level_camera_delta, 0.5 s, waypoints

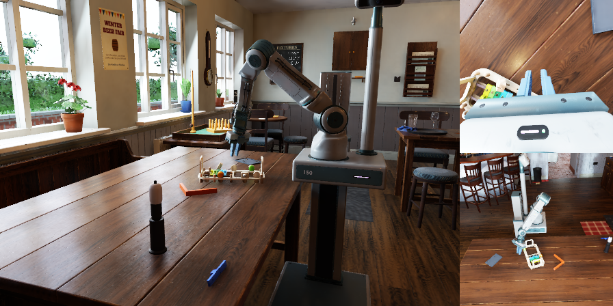R 23 344 1737, -17 94 28, 86 1 51, 17. Base. Camera 444, 0 19 98, 100 0 0

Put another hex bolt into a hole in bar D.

R514497560474562492495 B500500500
